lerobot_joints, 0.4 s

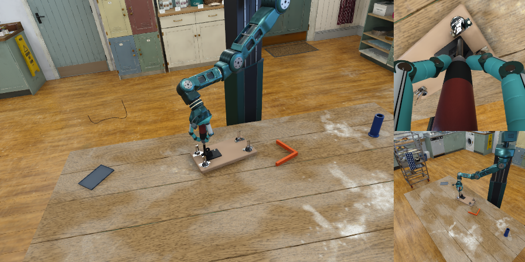R joints 94 48 40 41 -95 82, 114 -533 160, 3 0 -100, -100 -8 -2, 23, tips 0 -21 152, 16 9 151, -18 10 152. Torso joints 755. Base. Camera 897 -1123 870, -67 48 -56, 64 76 -11
{"j1.pos": 94.5, "j2.pos": 48.4, "j3.pos": 40.3, "j4.pos": 41.0, "j5.pos": -94.9, "j6.pos": 82.2, "grip.pos": 16, "thumb_x.pos": 0.0, "thumb_y.pos": -20.5, "thumb_z.pos": 151.6, "index_x.pos": 16.2, "index_y.pos": 9.3, "index_z.pos": 150.8, "middle_x.pos": -17.7, "middle_y.pos": 10.2, "middle_z.pos": 151.7, "t1.pos": 755.0, "forward.pos": 0.0, "left.pos": 0.0, "turn_left.pos": 0.0}

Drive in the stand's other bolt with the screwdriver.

{"j1.pos": 94.5, "j2.pos": 49.1, "j3.pos": 37.5, "j4.pos": 41.2, "j5.pos": -93.5, "j6.pos": 80.9, "grip.pos": 6, "thumb_x.pos": 0.0, "thumb_y.pos": 0.6, "thumb_z.pos": 140.5, "index_x.pos": -7.9, "index_y.pos": -7.1, "index_z.pos": 133.7, "middle_x.pos": 9.4, "middle_y.pos": -5.8, "middle_z.pos": 133.7, "t1.pos": 754.7, "forward.pos": 0.0, "left.pos": 0.0, "turn_left.pos": 0.0}
